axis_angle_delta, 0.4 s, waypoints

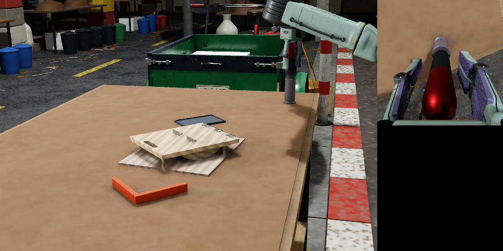R 552 -458 153, 0 0 -100, -46 -89 0, 60. Base. Camera 386 1511 483, 27 -92 -28, -96 -27 -2

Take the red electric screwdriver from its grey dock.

position: 0.0 0.0 0.0; gripper: 1.9
base: 0.0 0.0 0.0
